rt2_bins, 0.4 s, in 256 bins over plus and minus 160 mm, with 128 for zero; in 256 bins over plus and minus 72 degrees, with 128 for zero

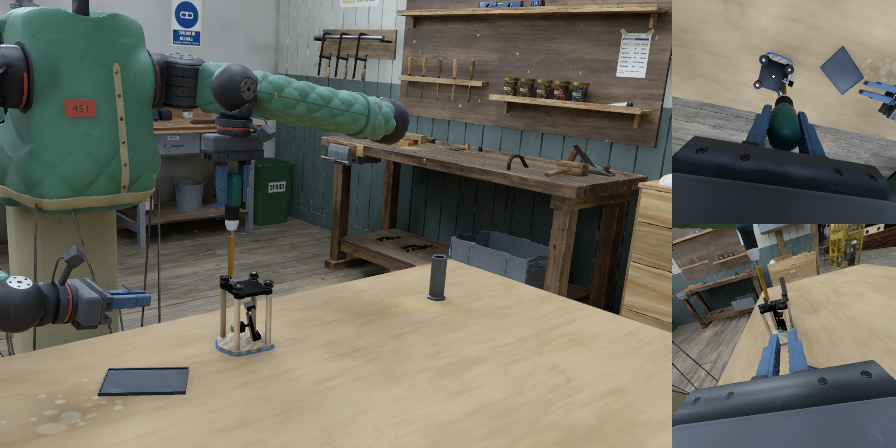R 632 -117 916, -1 99 -15, 100 1 0, 12. L 590 91 1074, -1 0 -100, 0 -100 0, 34. Camera 1699 -584 1344, -74 63 -24, 64 77 5

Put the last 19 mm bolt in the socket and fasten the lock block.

0 128 128 128 128 128 128 227 128 128 125 128 128 128 199
